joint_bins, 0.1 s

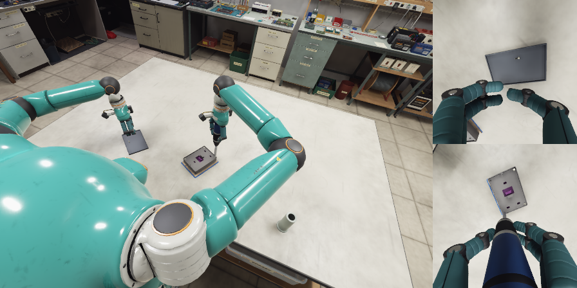R joints 86 49 -61 92 85 -95 15, 511 -137 950, 2 2 -100, 71 71 2, 27, tips 0 -23 145, 12 21 146, -12 21 146. L joints 48 62 -34 106 78 -90 -96, 440 263 852, -1 -17 -99, 78 62 -11, 5, tips 0 12 129, 12 -11 131, -12 -10 130. Torso joints 467. Base. Camera -33 -307 1530, 64 20 -74, 38 -92 8

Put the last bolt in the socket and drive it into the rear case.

128 128 128 128 128 128 128 24 128 128 128 128 128 128 128 128 128 130 129 122 129 124 126 105 10 128 128 128 128 128 128 128 128 128 128 128 128 128
